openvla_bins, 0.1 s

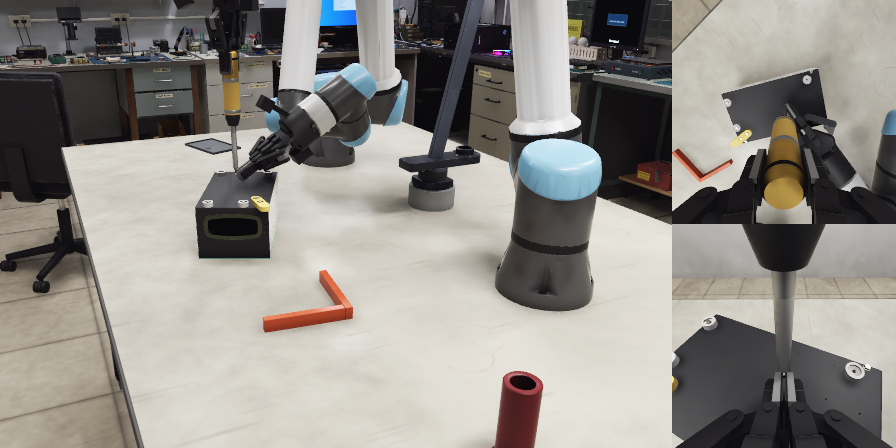R -167 -105 1218, -77 63 -13, -42 -33 84, 2. L -189 -293 1134, 0 93 36, 24 -35 91, 30. Camera 471, 1 -93 -36

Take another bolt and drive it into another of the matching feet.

128 128 128 128 128 128 0 128 129 128 128 146 135 1
